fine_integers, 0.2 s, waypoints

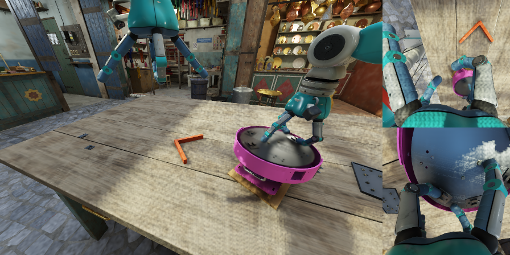R 550 -77 125, 3 3 -100, 83 56 4, 29, tips 0 -22 111, 83 0 117, 0 21 110, -81 0 119. L 369 216 279, 0 0 -100, 70 71 0, 29, tips 0 21 111, 96 0 109, 0 -21 111, -96 0 109. Base. Head 26 28. Camera 158 41 321, 79 39 -48, 45 -90 0
54997,-7680,12505,14639,27659,554,2902,0,-2187,11077,8304,0,11741,0,2055,10957,-8093,0,11904,36896,21616,27918,-11941,-29018,-31,2906,0,2119,11086,9612,0,10851,0,-2127,11087,-9624,0,10858,0,0,0,4621,4971

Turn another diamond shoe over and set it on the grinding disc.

55145,-7639,12021,14637,27679,321,2892,0,-2267,11087,7870,0,11978,0,1918,10960,-8100,0,11897,36916,21615,27905,-11941,-29014,-29,2877,0,2065,11082,9637,0,10829,0,-2137,11080,-9574,0,10829,33,5,-1,4634,4972
